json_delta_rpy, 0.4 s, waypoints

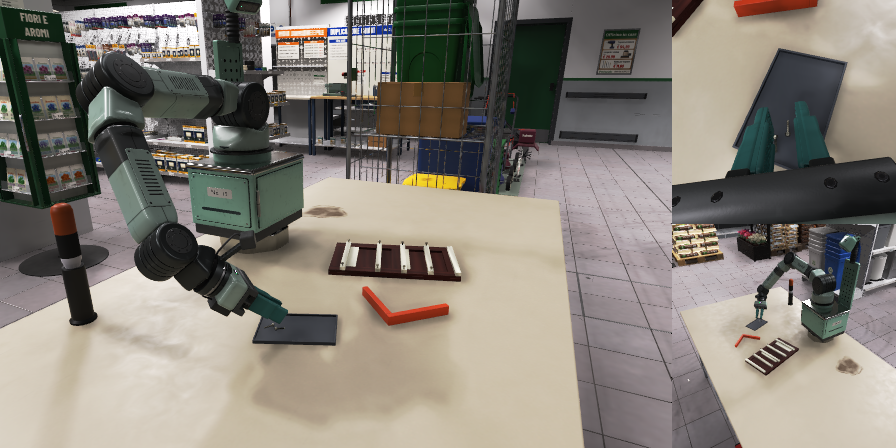R 309 -380 46, 49 59 -64, 77 -64 0, 24. Camera 700 -980 450, -39 86 -32, 91 41 0

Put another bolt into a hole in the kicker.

{"arm": {"position": {"x": 2.3, "y": -1.4, "z": -26.1}, "rotation": {"roll": 0.0, "pitch": 0.0, "yaw": 0.5}, "grip": 0.11}}
